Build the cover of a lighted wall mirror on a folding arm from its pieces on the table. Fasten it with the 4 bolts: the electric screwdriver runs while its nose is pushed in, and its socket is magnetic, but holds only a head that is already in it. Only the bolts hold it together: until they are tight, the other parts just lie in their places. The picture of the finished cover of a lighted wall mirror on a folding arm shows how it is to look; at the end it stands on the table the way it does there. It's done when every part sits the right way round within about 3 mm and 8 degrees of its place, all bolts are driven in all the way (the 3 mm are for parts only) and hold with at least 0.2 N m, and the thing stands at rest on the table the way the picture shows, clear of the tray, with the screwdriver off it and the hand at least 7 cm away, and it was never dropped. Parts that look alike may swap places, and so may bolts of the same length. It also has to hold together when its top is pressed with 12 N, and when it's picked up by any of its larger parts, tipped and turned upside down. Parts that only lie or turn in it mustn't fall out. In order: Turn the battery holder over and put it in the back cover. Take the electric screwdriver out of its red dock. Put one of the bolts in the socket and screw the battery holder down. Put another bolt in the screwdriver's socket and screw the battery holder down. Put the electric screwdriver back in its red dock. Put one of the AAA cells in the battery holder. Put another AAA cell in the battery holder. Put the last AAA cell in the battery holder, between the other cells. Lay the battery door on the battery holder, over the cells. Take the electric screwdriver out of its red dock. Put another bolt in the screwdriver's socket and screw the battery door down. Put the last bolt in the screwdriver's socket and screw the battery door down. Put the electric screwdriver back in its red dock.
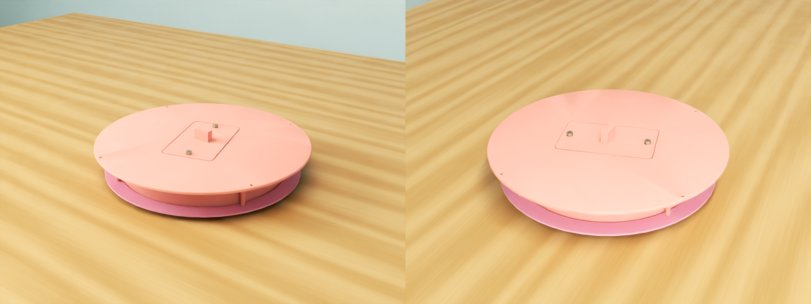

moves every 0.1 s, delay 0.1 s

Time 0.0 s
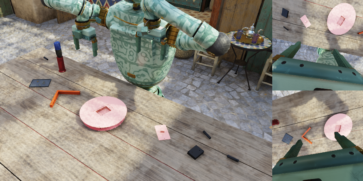C536 R438641514500600500582500443110e388591567 L515624479500600499417501556110e577599457

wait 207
R500501500e500496501 L500501500e502497501
hold
Re501492502 Le505493502
Re501491502 Le506491503
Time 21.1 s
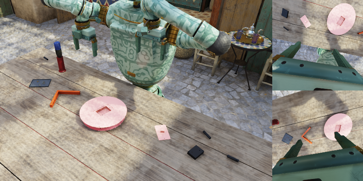C536 R438640513500600500582500443110e388589567 L515624478500600499417501556110e577598457

Re502488502 Le506489504
Re501490502 Le505491503
Le505491503
hold
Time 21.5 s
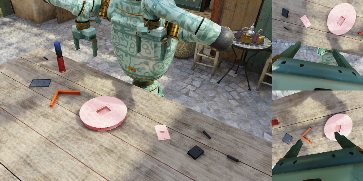C536 R438641514500600500582500443110e389584568 L515624479500600500417501556110e580593459

R500499501e501493501 L500499501e504492503
hold
Re502492501 L501497501e503492503
hold
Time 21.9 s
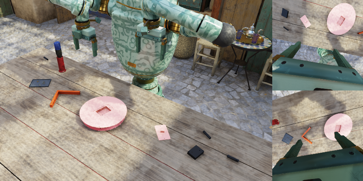C536 R438641514500600501582500443110e389582568 L515624479500600500417501556110e581591460

hold
L500500500
hold
hold
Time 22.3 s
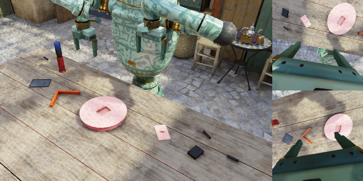C536 R438641514500600500582500443110e389581568 L515624479500600500417501556110e581590460

hold
hold
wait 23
L500500501
L499500502501500501500
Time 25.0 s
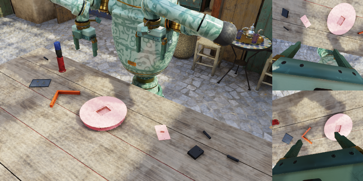C536 R438641514500600500582500443110e389581568 L515624479500600499417501556110e581590460

L498501503503500502500
L498502504504499503500e504501501
L497502506505499504500
L495502509507499505500e506503502
